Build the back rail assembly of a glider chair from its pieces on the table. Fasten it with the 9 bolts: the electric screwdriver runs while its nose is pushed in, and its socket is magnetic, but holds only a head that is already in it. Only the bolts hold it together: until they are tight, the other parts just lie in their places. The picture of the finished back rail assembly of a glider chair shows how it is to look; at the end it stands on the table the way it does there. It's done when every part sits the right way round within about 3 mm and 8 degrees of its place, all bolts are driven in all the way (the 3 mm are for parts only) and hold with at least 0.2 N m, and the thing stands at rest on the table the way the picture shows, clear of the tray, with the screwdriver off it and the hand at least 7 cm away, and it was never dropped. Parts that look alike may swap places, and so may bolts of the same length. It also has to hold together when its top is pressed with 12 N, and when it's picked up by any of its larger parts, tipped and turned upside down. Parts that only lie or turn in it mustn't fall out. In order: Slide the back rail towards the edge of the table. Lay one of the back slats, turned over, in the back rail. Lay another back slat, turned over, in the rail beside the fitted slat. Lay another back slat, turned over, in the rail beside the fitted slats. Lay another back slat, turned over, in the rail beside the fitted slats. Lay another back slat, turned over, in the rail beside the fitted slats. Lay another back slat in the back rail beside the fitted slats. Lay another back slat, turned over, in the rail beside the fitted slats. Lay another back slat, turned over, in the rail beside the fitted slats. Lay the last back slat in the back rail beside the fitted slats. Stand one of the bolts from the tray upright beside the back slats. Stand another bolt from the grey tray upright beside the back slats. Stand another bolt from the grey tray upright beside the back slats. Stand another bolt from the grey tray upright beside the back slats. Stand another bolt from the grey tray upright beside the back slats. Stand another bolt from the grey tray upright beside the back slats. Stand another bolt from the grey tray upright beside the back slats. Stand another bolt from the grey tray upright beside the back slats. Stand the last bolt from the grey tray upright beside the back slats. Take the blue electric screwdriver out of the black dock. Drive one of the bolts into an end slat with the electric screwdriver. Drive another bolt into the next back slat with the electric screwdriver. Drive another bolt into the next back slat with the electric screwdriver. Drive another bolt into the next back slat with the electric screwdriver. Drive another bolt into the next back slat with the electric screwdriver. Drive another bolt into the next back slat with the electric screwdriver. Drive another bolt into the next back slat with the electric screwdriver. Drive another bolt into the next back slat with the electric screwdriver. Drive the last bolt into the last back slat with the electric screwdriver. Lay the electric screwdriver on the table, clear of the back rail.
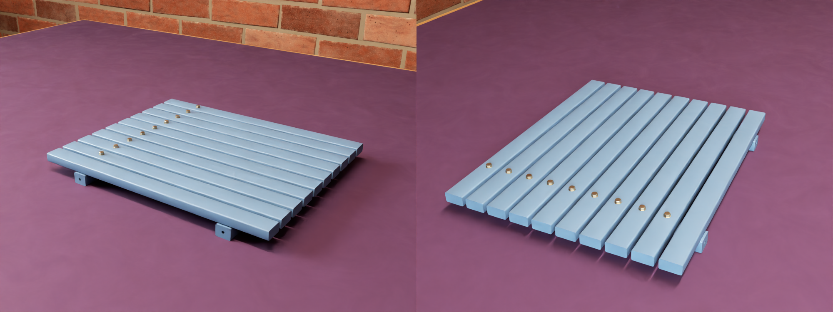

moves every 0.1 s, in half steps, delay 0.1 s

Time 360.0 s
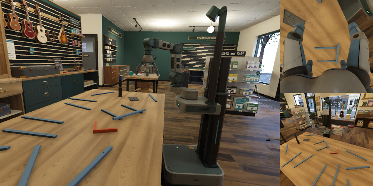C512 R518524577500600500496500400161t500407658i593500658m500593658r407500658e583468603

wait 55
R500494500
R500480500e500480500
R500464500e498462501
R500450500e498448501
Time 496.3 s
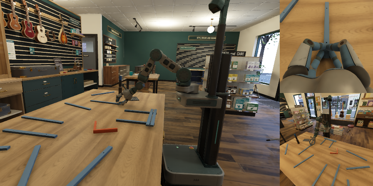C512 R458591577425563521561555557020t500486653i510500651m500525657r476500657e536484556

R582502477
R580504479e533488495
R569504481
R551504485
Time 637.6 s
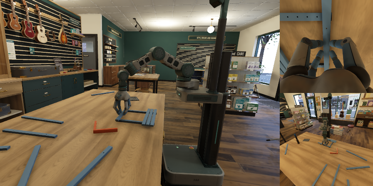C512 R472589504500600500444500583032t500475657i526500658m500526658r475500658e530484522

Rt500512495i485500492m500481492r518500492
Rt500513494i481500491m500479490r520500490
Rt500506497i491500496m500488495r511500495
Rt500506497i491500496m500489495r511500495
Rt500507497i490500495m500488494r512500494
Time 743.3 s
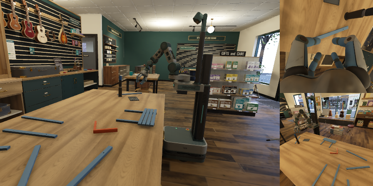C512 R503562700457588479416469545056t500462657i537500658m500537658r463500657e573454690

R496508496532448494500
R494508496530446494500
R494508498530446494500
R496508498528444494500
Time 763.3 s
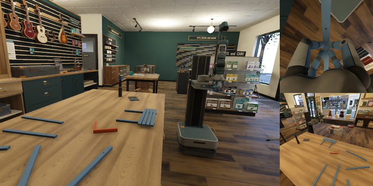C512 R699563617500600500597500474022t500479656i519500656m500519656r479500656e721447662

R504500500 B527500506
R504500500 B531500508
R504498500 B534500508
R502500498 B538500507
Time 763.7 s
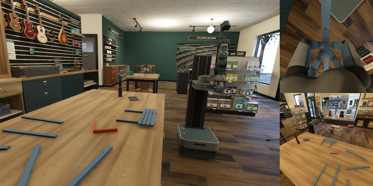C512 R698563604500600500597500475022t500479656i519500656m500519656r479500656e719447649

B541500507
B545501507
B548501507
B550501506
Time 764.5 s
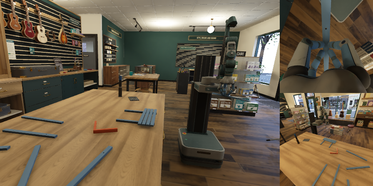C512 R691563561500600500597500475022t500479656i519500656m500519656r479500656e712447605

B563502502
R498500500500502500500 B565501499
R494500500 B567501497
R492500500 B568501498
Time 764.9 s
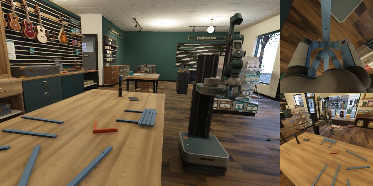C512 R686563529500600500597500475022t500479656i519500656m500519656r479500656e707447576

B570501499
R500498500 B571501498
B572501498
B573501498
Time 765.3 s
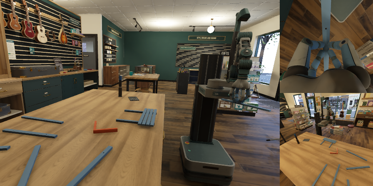C512 R681563502500600500597500475022t500479656i519500656m500519656r479500656e702447545

R498500500 B574500497
B574500497
B574500499
R502498502 B574501500
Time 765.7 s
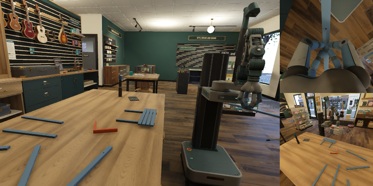C512 R675563466500600500597500475022t500479656i519500656m500519656r479500656e697447512

B574500500
B574500498
R498500500 B573500499
B572500500
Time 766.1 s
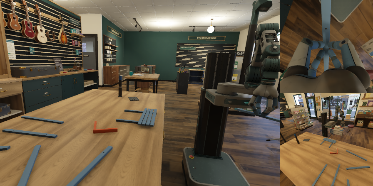C512 R670563437500600500597500475022t500479656i519500656m500519656r479500656e691447480

B571500499
B570500499
B569500500
R502500500 B567500500
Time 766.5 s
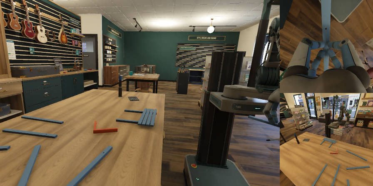C512 R665563406500600500597500475022t500479656i519500656m500519656r479500656e686447449

B565500500
B563500500
B561500500
B559500500
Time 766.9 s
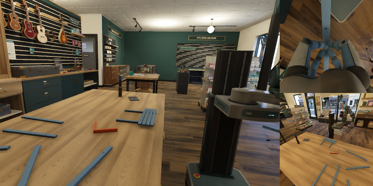C512 R661563378500600500597500475022t500479656i519500656m500519656r479500656e682447421

B557500500
B554500500
B551500500
B548500500
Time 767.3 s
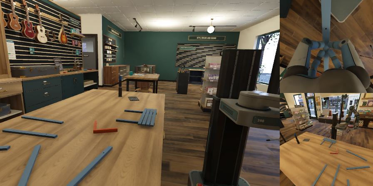C512 R656563353500600500597500475022t500479656i519500656m500519656r479500656e678447397

B545500499
B541500499
B538500500
B535500500
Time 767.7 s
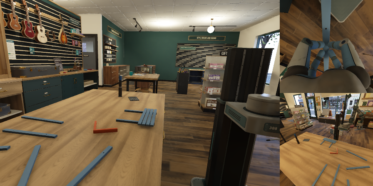C512 R653563334500600500597500474022t500479656i519500656m500519656r479500656e674447378

B532500500
B528500500
B524500500
B520500500
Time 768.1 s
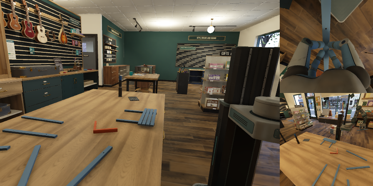C512 R651563320500600500597500474022t500479656i519500656m500519656r479500656e672447366

B516500500
B513500500
B509500501
B505500501
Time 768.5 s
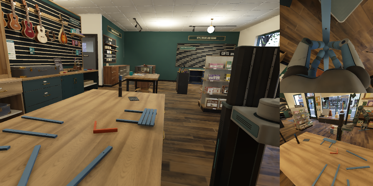C512 R650563313500600500597500474022t500479656i519500656m500519656r479500656e671447360

B502500500
R498498502 B501500496
R492498500500502500500 B503500489
R484500500500504500500 B505500481
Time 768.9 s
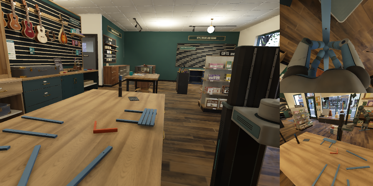C512 R648563313500600500596500473022t500479656i519500656m500519656r479500656e670447358

R478500500500506500500 B507500473
R476500502500506500500 B509500467
R478500503500506500500 B511500461
R478500502500506500500 B512500455
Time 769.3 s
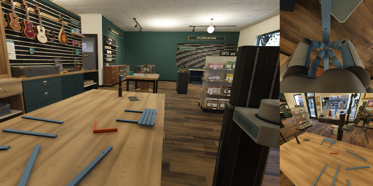C512 R635563311500600500592500462022t500479656i519500656m500519656r479500656e662447352

R480500502500506500500 B514500449
R480500505500506500500 B515499444
R483500505500506500500 B517499439
R483498506500506500500 B518499435
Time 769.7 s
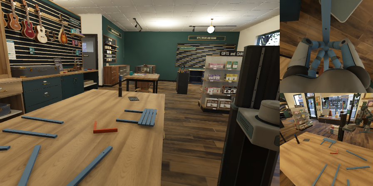C512 R613563310500600500582500443022t500479656i519500656m500519656r479500656e648447344

R485498506500504500500 B519499431
R487500506500504500500 B520499426
R488500507500504500500 B521498422
R488500508500504500500 B522498420
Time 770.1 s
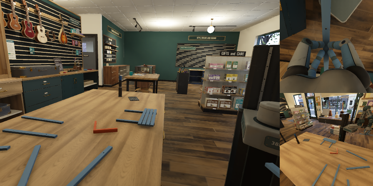C512 R587563314500600500566500425022t500479656i519500656m500519656r479500656e629447338

R490498507 B523498419
B523498418
R497500502500502500500 B523498416
R497500505 B523498417
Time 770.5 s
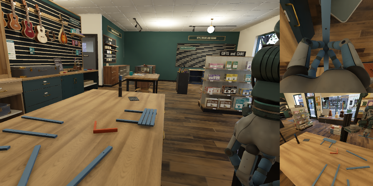C512 R560563325500600500544500410022t500479656i519500656m500519656r479500656e607447337

B523498417
R500498500 B523498418
B522498420
R502500497 B522498422
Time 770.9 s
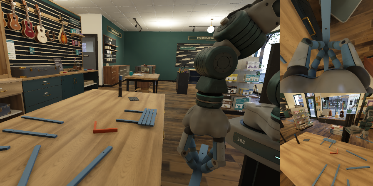C512 R537563342500600500519500402021t500479656i519500656m500519656r479500656e586447341

R503500495499498502500 B521498425
R501500494 B520498428
R503498493500498500500 B519498432
R504498491500496500500 B518498436
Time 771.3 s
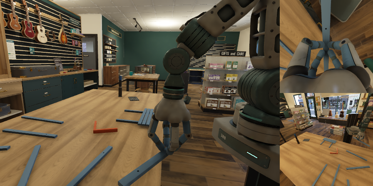C512 R521563360500600500496500400021t500479656i519500656m500519656r479500656e569447349

R502500488500496500500 B517498440
R502500486500496500500 B516499445
R501500486500496500500 B514499451
R501498484500496500500 B512499456
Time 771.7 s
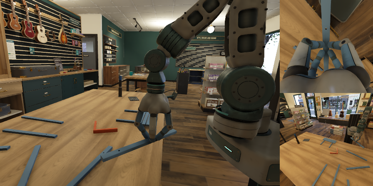C512 R512563375500600500481500402021t500479656i519500656m500519656r479500656e558447356

R503498484500496500500 B511499461
R502500484500494500500 B509499467
R500500482498494500500 B507499473
R502498480498494502500 B505499480
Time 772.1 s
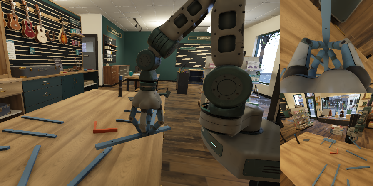C512 R507563384500600500473500404021t500479656i519500656m500519656r479500656e552447361

R499498480500494502500 B504499487
R501500478500494500500 B502499494
R499500480500494500500
R501500482500494500500
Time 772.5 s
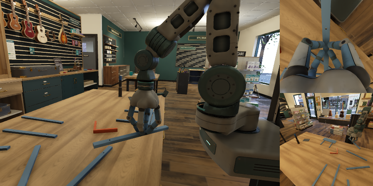C512 R506563382500600500476500403021t500479656i519500656m500519656r479500656e552447361

R500498490
R500500496
hold
hold
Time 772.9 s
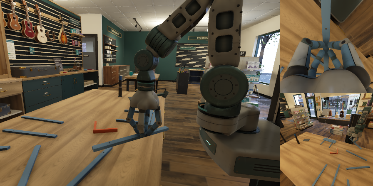C512 R506563380500600500477500403021t500479656i519500656m500519656r479500656e553447360

hold
hold
R500498500
hold
R500500500 B500500500
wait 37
B502500499
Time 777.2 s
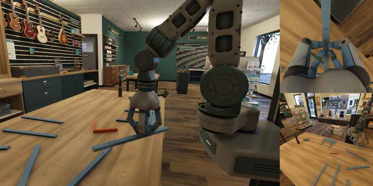C512 R506563380500600500477500403021t500479656i519500656m500519656r479500656e553447360

R500500504 B512500495
R500500508500502500500 B526500490
R494502512 B534500489
R496500508500502500500 B531500491
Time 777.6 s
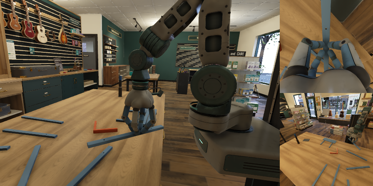C512 R496563386500600500473500404021t500479656i519500656m500519656r479500656e542447364

R502498500 B518500496
R504498492500498500500
R504498488
hold
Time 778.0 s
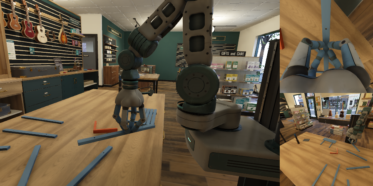C512 R492563386500600500473500404021t500479656i519500656m500519656r479500656e538447364

hold
hold
hold
hold
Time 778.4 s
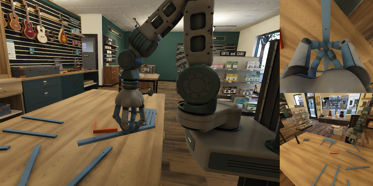C512 R492563386500600500473500404021t500479656i519500656m500519656r479500656e538447364

hold
hold
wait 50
E494500
E473500
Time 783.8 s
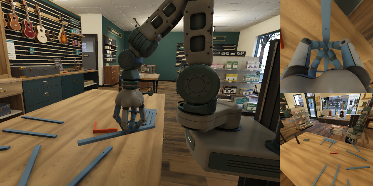C512 R492563387500600500473500404021t500479656i519500656m500519656r479500656e538447364

E444500
E421500
E417500
E435500
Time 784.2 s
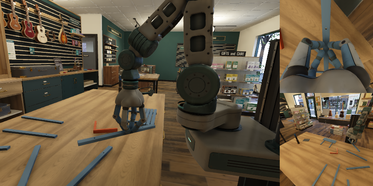C512 R492563387500600500473500404021t500479656i519500656m500519656r479500656e538447364

hold
hold
hold
hold
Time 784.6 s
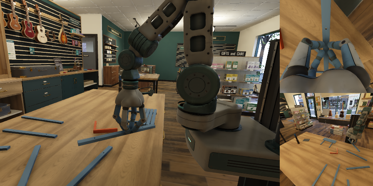C512 R492563387500600500473500404021t500479656i519500656m500519656r479500656e538447364

hold
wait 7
R498500505500504500500
R498502514500508500500
R495504528500516500500
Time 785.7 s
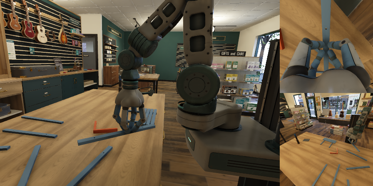C512 R491563388500600500470500405021t500479656i519500656m500519656r479500656e537447365

R494504540500524500500e481506511
R492504552500530500500
R492504556500534500500
R488506562501536502500
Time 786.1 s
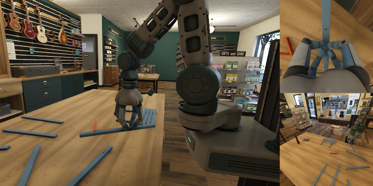C512 R490564398500600500451500413021t500479656i519500656m500519656r479500656e532448370

R487508560501536502500
R487506560500536500500
R489506564500536500500
R489508564503536501500
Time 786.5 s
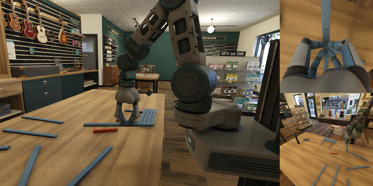C512 R487566412500600500429500429021t500479656i519500656m500519656r479500656e526450379

R488508562503536501500
R487506560500536500500
R487506560500536500500
R487508560501536502500
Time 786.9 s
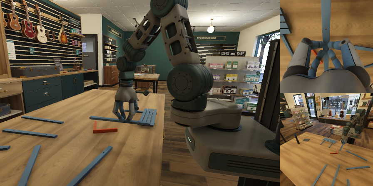C512 R485567425500600500413500451021t500479656i519500656m500519656r479500656e521452388

R487508560501536502500
R487508560500536500500
R487508560500536500500
R489508560501536502500
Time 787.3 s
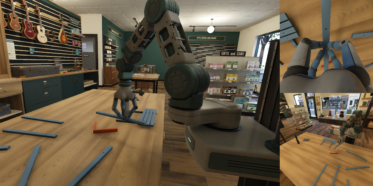C512 R482569438500600500403500476021t500479656i519500656m500519656r479500656e517456398

R490506561503536501500
R490506561503536501500
R487508560501536502500
R487508560501536502500
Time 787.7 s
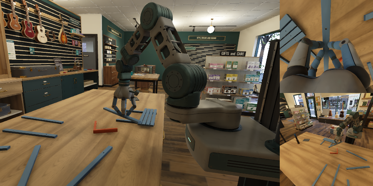C512 R480571451500600501400500503021t500479656i519500656m500519656r479500656e513459407

R489508560500536500500
R489508560501536502500
R490506561501536502500
R491506563501536502500
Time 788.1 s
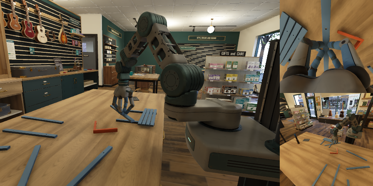C512 R477573464500600501405500530021t500479656i519500656m500519656r479500656e511464417

R488506562501536502500e488530538
R489506560500536500500
R488506558503536501500
R487508560503536501500
